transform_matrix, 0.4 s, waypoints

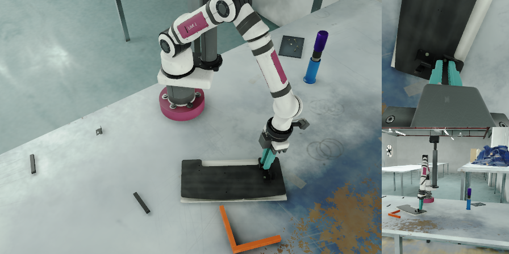R 241 323 40, 5 -11 -99, -89 -46 1, 10. Camera 812 264 857, -63 -18 -76, -21 98 -6
matrix: 0.459 -0.887 0.046 0.241 -0.881 -0.462 -0.105 0.323 0.115 0.008 -0.993 0.040; gripper: 0.010

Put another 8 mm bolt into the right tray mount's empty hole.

matrix: 0.530 -0.846 0.054 0.213 -0.838 -0.533 -0.114 0.337 0.125 0.015 -0.992 0.063
